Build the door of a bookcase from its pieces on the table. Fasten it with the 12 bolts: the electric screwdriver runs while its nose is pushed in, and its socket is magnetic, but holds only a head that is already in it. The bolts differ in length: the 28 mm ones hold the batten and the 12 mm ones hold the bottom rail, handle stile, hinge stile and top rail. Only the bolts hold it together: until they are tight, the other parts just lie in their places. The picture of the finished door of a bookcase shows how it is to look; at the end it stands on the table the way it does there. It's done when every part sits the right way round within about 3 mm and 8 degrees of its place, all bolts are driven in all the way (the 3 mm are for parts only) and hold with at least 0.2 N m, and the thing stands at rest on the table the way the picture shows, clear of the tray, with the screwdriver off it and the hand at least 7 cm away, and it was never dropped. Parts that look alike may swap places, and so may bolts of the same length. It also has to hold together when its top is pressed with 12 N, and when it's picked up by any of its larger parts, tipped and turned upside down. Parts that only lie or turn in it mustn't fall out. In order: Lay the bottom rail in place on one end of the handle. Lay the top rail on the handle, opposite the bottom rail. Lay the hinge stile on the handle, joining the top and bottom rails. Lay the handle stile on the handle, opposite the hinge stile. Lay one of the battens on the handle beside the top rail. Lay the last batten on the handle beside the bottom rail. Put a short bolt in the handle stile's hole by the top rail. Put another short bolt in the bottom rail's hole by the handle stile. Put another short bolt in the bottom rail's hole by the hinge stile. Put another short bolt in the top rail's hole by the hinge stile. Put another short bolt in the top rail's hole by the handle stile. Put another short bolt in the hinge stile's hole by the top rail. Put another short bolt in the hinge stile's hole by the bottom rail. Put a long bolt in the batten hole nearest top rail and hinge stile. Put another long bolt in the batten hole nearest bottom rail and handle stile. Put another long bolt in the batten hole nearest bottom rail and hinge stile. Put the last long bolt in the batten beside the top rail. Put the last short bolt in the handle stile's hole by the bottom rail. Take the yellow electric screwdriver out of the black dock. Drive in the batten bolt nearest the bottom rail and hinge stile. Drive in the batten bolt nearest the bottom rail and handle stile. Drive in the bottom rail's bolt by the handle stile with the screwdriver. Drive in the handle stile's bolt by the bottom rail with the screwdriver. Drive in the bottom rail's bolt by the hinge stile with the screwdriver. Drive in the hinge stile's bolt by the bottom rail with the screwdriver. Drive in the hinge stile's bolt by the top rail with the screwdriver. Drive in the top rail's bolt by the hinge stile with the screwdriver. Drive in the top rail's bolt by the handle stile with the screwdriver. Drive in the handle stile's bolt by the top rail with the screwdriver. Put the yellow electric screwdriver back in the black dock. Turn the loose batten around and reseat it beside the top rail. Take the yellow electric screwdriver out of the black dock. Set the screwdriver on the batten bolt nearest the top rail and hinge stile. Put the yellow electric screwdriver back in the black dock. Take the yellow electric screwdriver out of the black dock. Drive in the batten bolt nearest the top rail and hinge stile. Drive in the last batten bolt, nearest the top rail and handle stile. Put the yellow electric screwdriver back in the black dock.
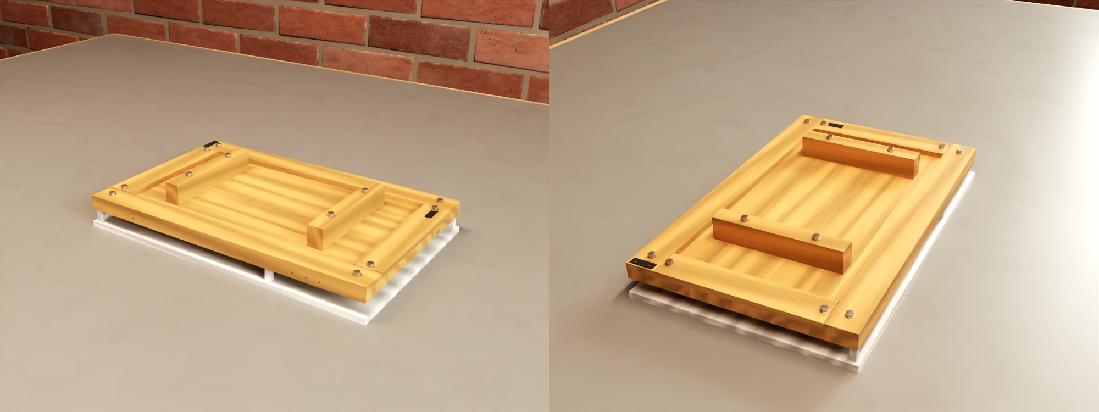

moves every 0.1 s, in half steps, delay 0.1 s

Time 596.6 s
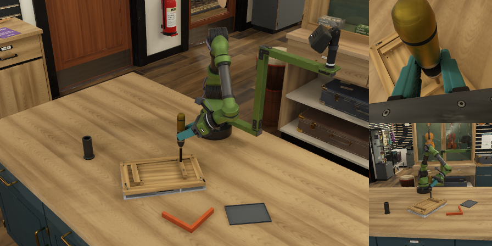C530 R498721606421557522526499596031e534640654

hold
R498500499498498499500
R498496499498496499500
R498496499498494499500
R500498500498494499500
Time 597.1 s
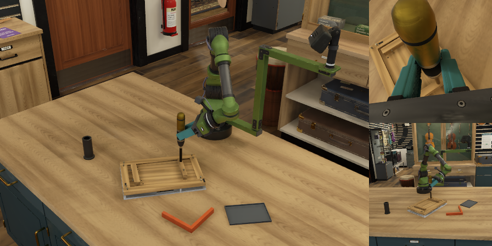C530 R498720606420557521525499597031e534640655

R500496500498494499500
R500494500
R501492498500496500500
R501492498
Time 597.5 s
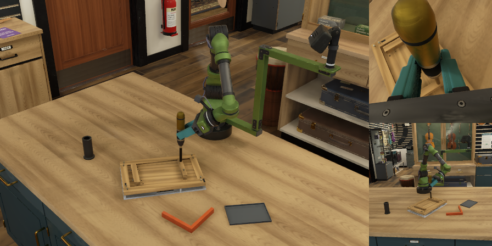C530 R497720606420557518521500598031e534639657

R500494500500502500500
R500494500
R500492500
R500490500
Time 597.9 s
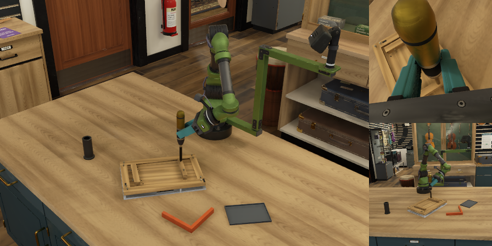C530 R497719606420558518521500598031e534639657

R499490502
R496492505
R493496508
R490498509
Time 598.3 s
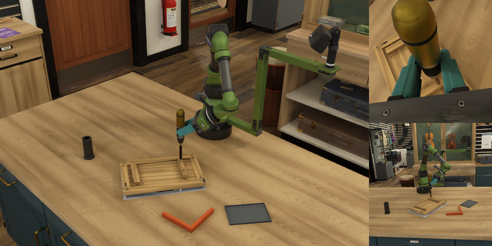C530 R497717607420558518521500598031e534638659

R491498507
R494500504
hold
hold
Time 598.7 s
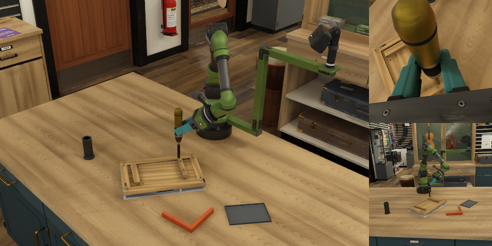C530 R495717608420558518521500598031e534638660

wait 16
R501496498
R502488494
R503478488
R503470475499502502500
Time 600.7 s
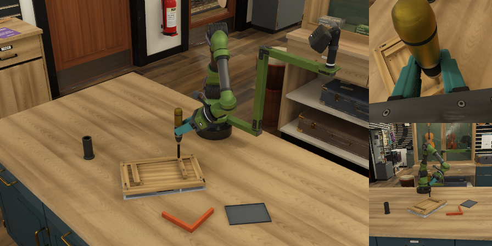C530 R495716608420557518522499598031e534638660

R507470462499504502500
R510482452500504500500
R511500451500504500500
R509520456500504500500
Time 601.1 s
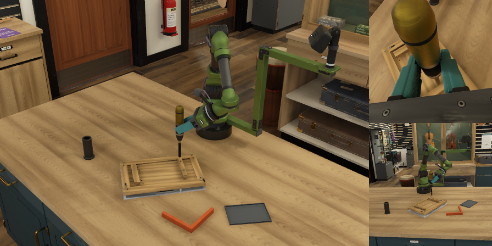C530 R497711600421557520524500597031e534639656

R507528466499504502500
R503518482
R502506494
hold
